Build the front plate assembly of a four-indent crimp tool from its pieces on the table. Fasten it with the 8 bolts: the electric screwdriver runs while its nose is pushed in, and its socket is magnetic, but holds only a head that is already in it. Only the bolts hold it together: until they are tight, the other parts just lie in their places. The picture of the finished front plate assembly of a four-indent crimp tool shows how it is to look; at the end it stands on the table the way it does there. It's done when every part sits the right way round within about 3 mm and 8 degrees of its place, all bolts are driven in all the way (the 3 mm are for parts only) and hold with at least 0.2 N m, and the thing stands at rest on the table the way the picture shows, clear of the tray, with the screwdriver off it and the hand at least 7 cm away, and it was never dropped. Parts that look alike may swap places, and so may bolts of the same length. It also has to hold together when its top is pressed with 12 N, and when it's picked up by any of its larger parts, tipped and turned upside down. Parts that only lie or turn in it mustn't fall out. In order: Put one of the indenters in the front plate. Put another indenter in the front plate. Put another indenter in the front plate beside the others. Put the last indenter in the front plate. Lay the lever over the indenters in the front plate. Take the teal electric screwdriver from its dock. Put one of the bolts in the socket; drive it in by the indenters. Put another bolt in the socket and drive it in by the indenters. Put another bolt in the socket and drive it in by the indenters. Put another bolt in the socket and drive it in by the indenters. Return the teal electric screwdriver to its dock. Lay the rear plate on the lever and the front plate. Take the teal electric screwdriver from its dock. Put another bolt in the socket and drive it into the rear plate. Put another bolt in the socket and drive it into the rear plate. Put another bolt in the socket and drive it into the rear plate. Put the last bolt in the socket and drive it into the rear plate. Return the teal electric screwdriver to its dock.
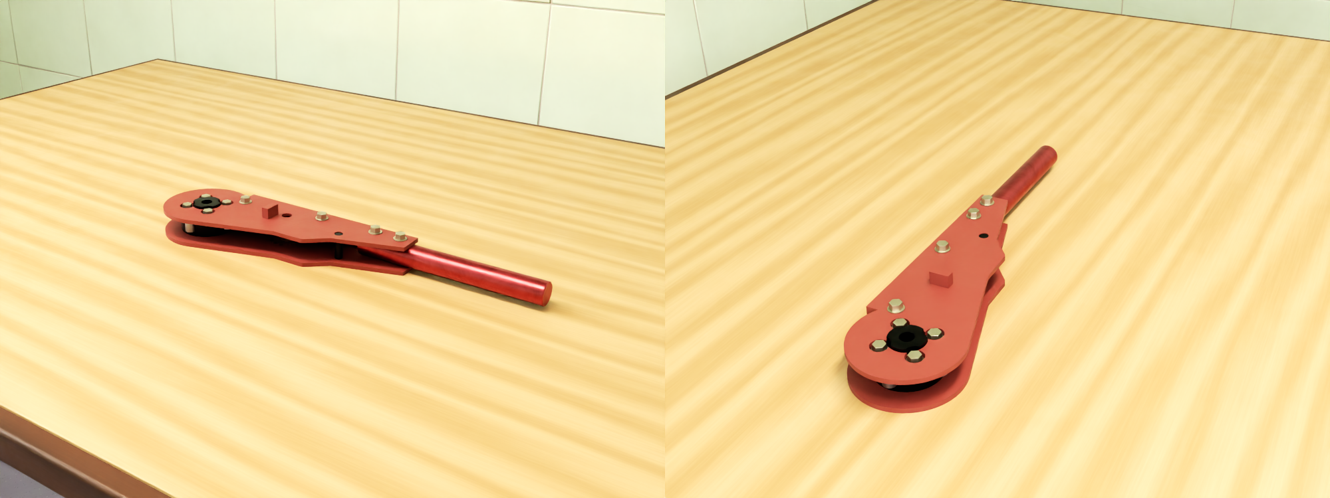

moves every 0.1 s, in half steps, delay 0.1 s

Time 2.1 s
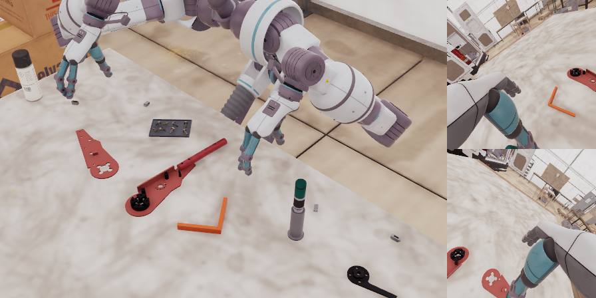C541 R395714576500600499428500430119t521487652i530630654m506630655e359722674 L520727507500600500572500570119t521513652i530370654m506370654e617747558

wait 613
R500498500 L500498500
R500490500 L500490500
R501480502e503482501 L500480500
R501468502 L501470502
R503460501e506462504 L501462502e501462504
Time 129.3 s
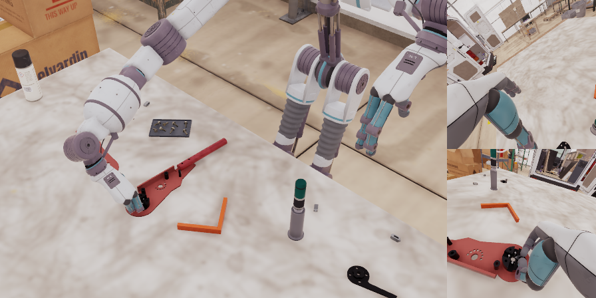C541 R423795526517596523560508420000t525545633i527571634m509556579e448709624 L575661451500600500572500570119t521513652i530370654m506370654e681668509

R500502500
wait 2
R497504499
R497506499
R499508498501502502500
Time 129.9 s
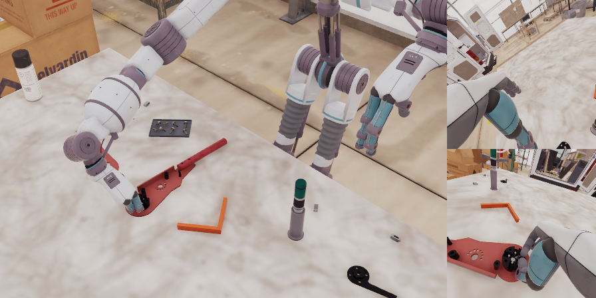C541 R423795526517596523560508420000t525545633i527571634m509556579e448709623 L575661451500600500572500570119t521513652i530370654m506370654e681668509

hold
R500502500500500500500
hold
Rt501507497
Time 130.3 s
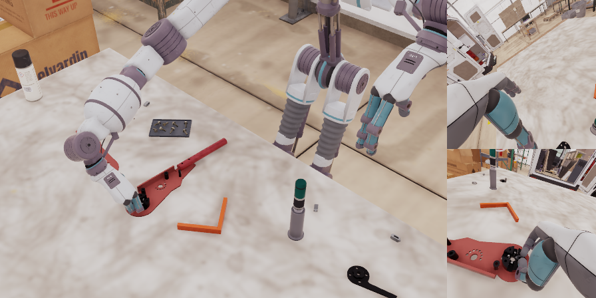C541 R423795526517596522559508420000t525545633i527570634m509556579e448709623 L575661451500600500572500570119t521514652i530370654m506370654e681668509

hold
hold
R499502498
hold
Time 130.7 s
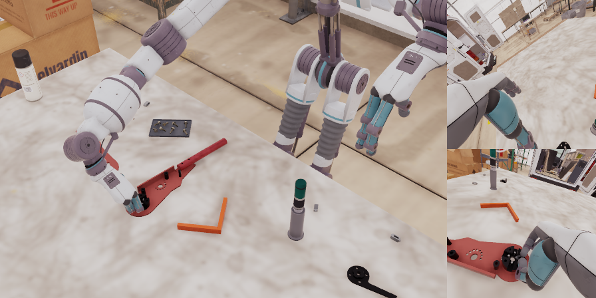C541 R423795526517596522559508420000t525545633i527571634m509556579e448709623 L575661451500600500572500570119t521513652i530370654m506370654e681668509

hold
R500498500
R500492500
R500488500
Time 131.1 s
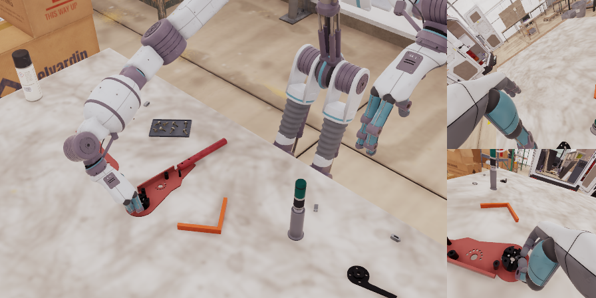C541 R423794526517596523559508420000t524545633i527571635m509556579e447709624 L575661451500600500572500570119t521514652i530370654m506370654e681668509

R500486500
R500492500
hold
hold
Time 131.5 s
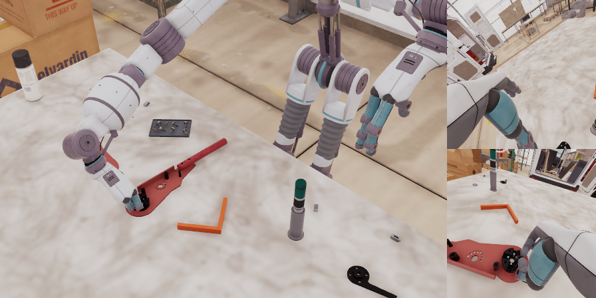C541 R423792526517596523559508420000t524545633i527571635m509556579e447709625 L575661451500600500572500570119t521514652i530370654m506370654e681668509

hold
hold
hold
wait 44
R501498502496498501500
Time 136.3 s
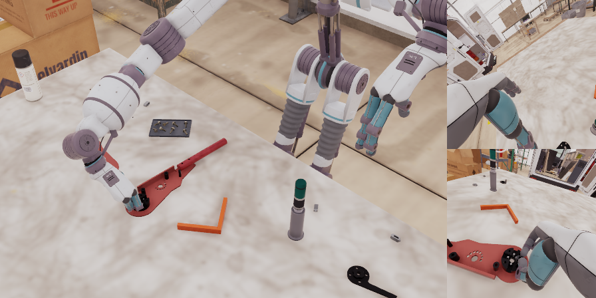C541 R423792526517596523559508420000t525545633i527571635m509556579e447709625 L575661451500600500572500570119t521513652i530370654m506370654e681668509

R503496501491496504500t502506497
R501498502489496504500
R501502502493498503500
R500504500496498501500t501506497
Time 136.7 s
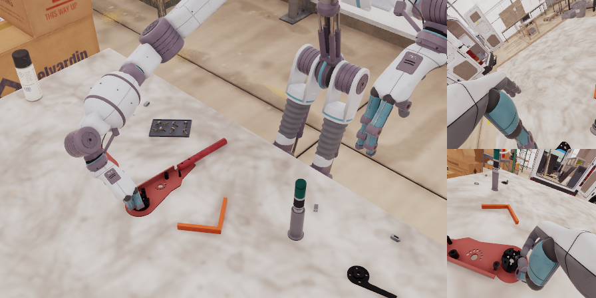C541 R423792526514597517561505421000t525545633i527571635m509556579e445711629 L575661451500600500572500570119t521513652i530370654m506370654e681668509

hold
R499504498
R500504500
R500506500
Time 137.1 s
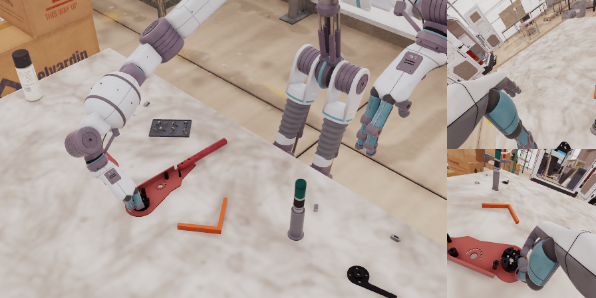C541 R422793526514598517562505421000t525545633i527571635m509556579e446711629 L575661451500600500572500570119t521513652i530370654m506370654e681668509

R502506499
R502506499
R501504497
R499504498
